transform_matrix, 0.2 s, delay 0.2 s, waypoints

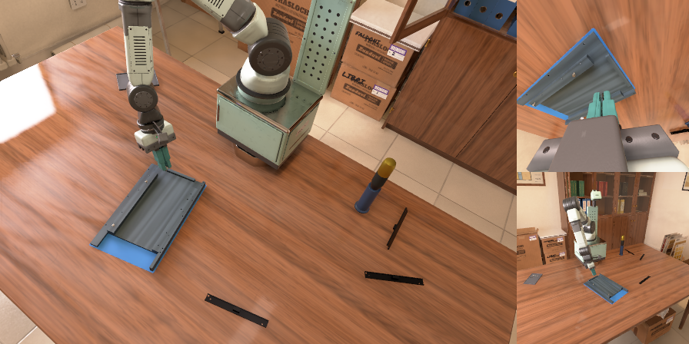R 323 -133 852, 7 32 -95, -98 21 0, 6. Camera 781 397 1703, -56 -28 -78, -57 81 12
matrix: -0.202 -0.977 0.072 0.323 -0.924 0.214 0.316 -0.133 -0.324 -0.003 -0.946 0.852; gripper: 0.006

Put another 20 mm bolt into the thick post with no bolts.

matrix: 0.123 -0.989 -0.083 0.343 -0.812 -0.148 0.564 -0.075 -0.571 -0.002 -0.821 0.832; gripper: 0.003
